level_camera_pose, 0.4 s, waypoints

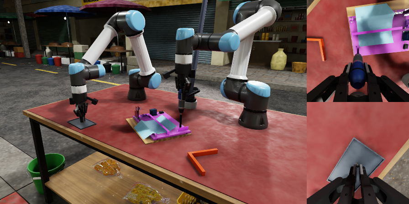R -389 444 1075, 1 100 0, -13 0 -99, 6. L 135 275 957, 0 100 0, -29 0 96, 29. Camera 482, 0 31 95, 100 0 0
R403611519501600500487500401006 L534569489500600500471500596029

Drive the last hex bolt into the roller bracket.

R402613519500600500487500401000 L534570489499600499471500596000
